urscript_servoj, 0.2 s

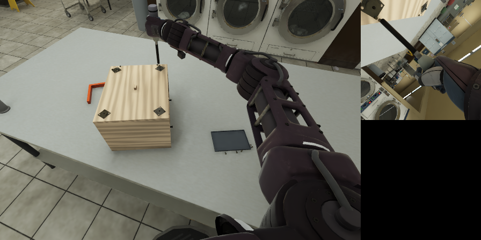R joints 78 40 -73 67 21 -23 -36, 767 -257 344, 86 -50 -8, 49 86 -13, 0, tips 30 53 86, 17 30 59, 5 29 59, -7 25 55, -18 24 54. Torso joints 666. Base. Head -26 51. Camera 120 -36 620, 56 -27 -78, -44 -90 0
servoj([1.3608, 0.6925, -1.2804, 1.1762, 0.3733, -0.3980, -0.6273])
rq_move(255)
set_thumb([0.030, 0.053, 0.086])
set_index([0.017, 0.030, 0.059])
set_middle([0.005, 0.029, 0.059])
set_ring([-0.007, 0.025, 0.055])
set_little([-0.018, 0.024, 0.054])
set_torso([0.666])
set_base([0.000, 0.000, 0.0000])
set_head([-0.4503, 0.8972])

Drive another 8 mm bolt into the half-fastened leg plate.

servoj([1.3659, 0.6948, -1.2851, 1.1791, 0.3833, -0.4006, -0.6297])
set_thumb([0.028, 0.056, 0.085])
set_index([0.017, 0.039, 0.046])
set_middle([0.004, 0.038, 0.050])
set_ring([-0.009, 0.036, 0.045])
set_little([-0.019, 0.034, 0.040])
set_base([0.000, 0.000, -0.0004])
set_head([-0.4484, 0.8970])
